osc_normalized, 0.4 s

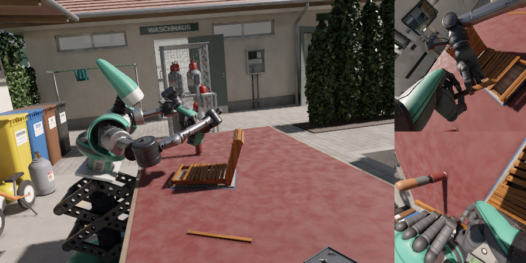R 450 -151 172, -75 66 -2, 21 21 -95, 0, tips 18 36 106, 19 53 108, 7 45 63, -10 43 56, -21 41 51. L 475 -137 182, 1 -1 -100, -83 55 -2, 2, tips 18 -33 107, 19 -56 109, 7 -44 66, -10 -41 59, -21 -41 54. Base. Camera 353 -1434 481, 12 97 -22, 99 -14 -9

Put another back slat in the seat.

[0.000, 0.000, 0.000, 0.000, 0.000, 0.000, 0.96, -0.008, -0.048, 0.013, -0.008, 0.047, 0.016, 0.000, 0.000, 0.000, 0.000, 0.000, 0.000, 0.000, 0.000, 0.000, 0.000, 0.000, 0.000, 0.000, 0.000, 0.000, 1.00, 0.000, 0.000, 0.000, 0.000, 0.000, 0.000, 0.000, 0.000, 0.000, 0.000, 0.000, 0.000, 0.000, 0.000, 0.000, 0.000, 0.000, 0.000]
